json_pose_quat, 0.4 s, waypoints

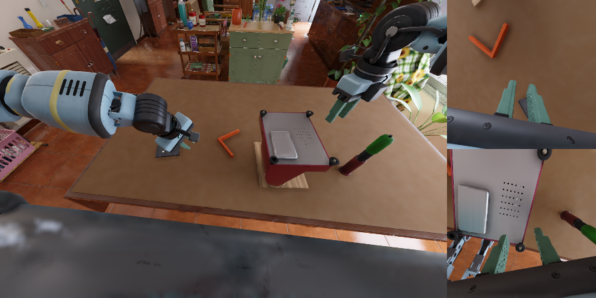R 541 -292 311, -1 0 -100, 50 -86 0, 42. L 485 167 190, 36 -17 -92, -77 50 -40, 19. Base. Camera 157 8 604, 60 6 -79, 11 -99 0
{"right": {"position": [0.541, -0.292, 0.311], "rotation": [0.000, -0.966, -0.260, 0.004], "gripper": 0.042}, "left": {"position": [0.485, 0.167, 0.190], "rotation": [0.121, -0.472, 0.858, -0.166], "gripper": 0.019}, "base": [0.000, 0.000, 0.000]}

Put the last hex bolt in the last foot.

{"left": {"position": [0.505, 0.238, 0.156], "rotation": [0.124, -0.286, 0.945, -0.101]}}
